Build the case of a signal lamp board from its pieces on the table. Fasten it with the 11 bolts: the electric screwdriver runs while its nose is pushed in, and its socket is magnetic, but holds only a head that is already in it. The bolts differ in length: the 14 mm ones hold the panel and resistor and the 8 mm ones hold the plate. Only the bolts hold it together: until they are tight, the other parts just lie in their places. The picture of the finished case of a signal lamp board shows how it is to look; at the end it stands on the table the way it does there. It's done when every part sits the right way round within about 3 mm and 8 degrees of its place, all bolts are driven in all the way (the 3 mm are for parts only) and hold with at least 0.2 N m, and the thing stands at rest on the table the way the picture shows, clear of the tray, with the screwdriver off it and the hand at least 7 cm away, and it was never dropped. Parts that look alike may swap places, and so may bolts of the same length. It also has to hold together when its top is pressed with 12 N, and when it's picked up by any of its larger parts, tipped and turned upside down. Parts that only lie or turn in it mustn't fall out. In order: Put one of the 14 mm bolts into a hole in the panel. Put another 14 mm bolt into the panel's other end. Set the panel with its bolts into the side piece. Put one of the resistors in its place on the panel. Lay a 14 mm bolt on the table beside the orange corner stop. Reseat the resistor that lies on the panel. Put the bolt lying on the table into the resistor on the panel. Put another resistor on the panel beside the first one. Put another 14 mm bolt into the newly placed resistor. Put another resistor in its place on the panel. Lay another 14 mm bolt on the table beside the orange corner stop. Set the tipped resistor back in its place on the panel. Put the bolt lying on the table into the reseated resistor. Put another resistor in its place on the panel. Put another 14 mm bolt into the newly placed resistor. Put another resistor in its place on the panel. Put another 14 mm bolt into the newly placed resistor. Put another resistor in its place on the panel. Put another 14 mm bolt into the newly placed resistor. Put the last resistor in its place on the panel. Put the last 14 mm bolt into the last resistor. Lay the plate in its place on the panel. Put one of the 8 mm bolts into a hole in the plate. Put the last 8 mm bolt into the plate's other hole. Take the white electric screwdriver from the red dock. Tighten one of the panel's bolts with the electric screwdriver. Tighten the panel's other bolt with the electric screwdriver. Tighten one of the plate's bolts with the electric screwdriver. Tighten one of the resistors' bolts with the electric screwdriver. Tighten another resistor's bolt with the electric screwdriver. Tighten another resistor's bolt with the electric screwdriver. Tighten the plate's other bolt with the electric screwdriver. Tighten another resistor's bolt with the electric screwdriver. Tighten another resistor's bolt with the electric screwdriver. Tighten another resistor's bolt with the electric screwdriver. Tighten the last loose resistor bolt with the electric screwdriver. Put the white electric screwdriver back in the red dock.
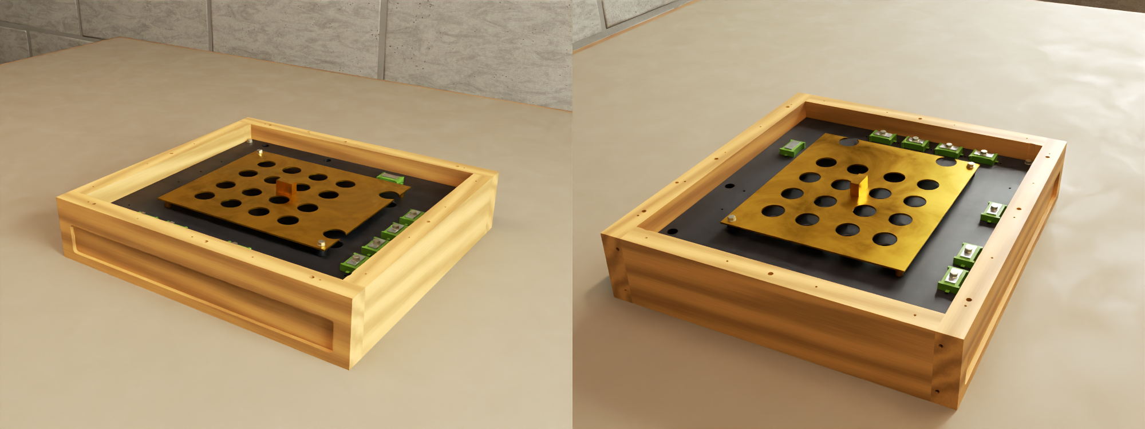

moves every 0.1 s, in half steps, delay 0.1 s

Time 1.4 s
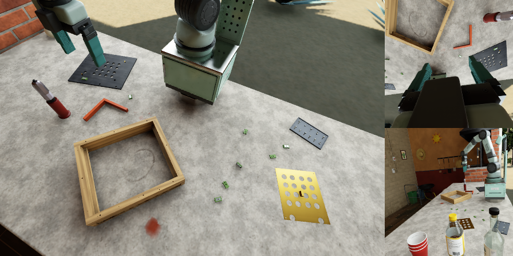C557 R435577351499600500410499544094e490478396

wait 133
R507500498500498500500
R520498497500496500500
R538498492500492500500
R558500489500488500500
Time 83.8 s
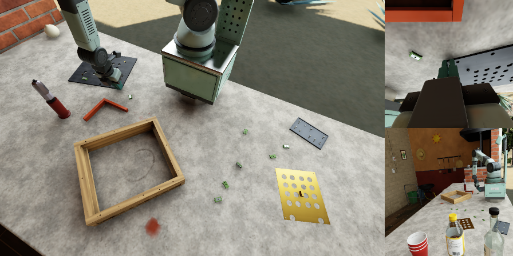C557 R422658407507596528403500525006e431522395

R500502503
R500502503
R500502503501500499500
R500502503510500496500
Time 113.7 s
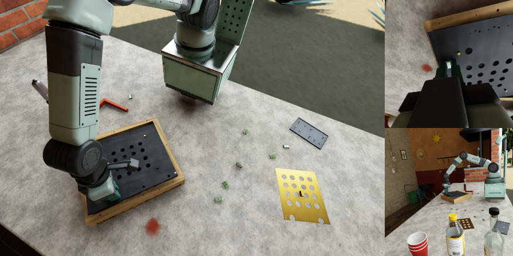C557 R452640277505599490456511589015e465528342

R496506507506500500500
R497506506
R499508504504498501500
R499510501506498503500
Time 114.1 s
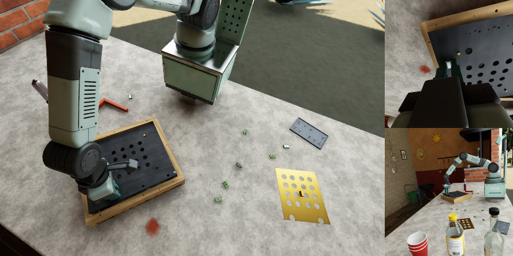C557 R451642278505600492457510590015e464529342

R500510500507500504500
R500510500506500503500
R499508499507500501500
R499508499507500501500
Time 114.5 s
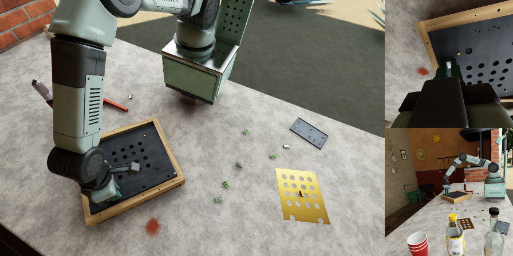C557 R451645278503600495456506590015e466531340

R499510499
R499510499503500503500
R499508499506500503500
R499508499
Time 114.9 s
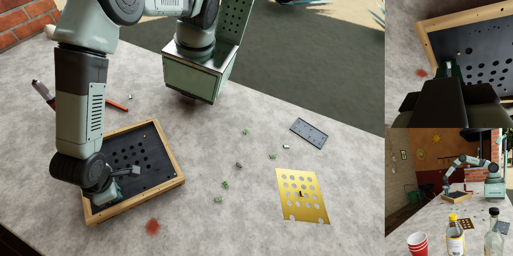C557 R451647278502600498456503590015e467534338

R500508500504500501500
R500506500
R500504500504500501500
R500506500
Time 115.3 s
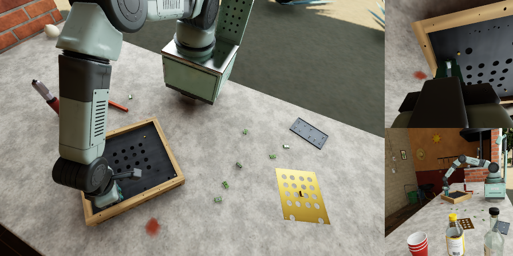C557 R451649278501600500456500590015e467536337

R500506500504500501500
R500506500
R500506500503500503500
R500506500
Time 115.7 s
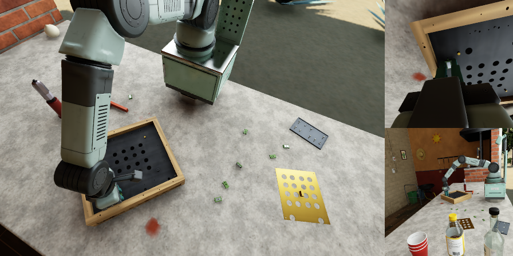C557 R451650278501600502456498590015e468538336

hold
hold
hold
hold
